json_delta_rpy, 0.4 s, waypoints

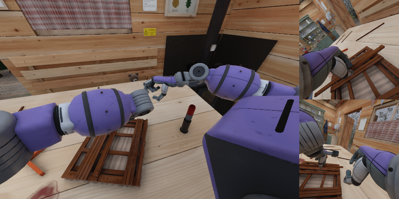R 470 -273 231, 20 53 -83, 82 37 43, 12, tips 17 28 106, 18 66 107, 6 44 74, -10 40 66. L 485 -86 129, 11 12 -99, -69 -71 -16, 7, tips 16 -36 124, 23 -59 125, 6 -58 125, -10 -43 56. Base. Head -37 39. Camera 171 -51 510, 63 -47 -62, -60 -80 0

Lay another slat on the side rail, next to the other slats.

{"right": {"position": {"x": 0.0, "y": 0.1, "z": -0.1}, "thumb": {"thumb_x": -0.1, "thumb_y": -0.2, "thumb_z": 0.0}, "index": {"index_x": 0.0, "index_y": 0.0, "index_z": -0.1}, "middle": {"middle_x": 0.0, "middle_y": -0.6, "middle_z": -0.1}, "ring": {"ring_x": 0.0, "ring_y": -0.2, "ring_z": -0.1}}, "left": {"position": {"x": -0.8, "y": 0.4, "z": -51.6}, "rotation": {"roll": 2.1, "pitch": -2.2, "yaw": 3.0}, "grip": 0.00, "thumb": {"thumb_x": 1.0, "thumb_y": -9.0, "thumb_z": -3.0}, "index": {"index_x": -0.6, "index_y": 4.7, "index_z": -1.9}, "middle": {"middle_x": -0.3, "middle_y": 4.5, "middle_z": -1.9}, "ring": {"ring_x": 0.0, "ring_y": 0.8, "ring_z": 0.6}}}
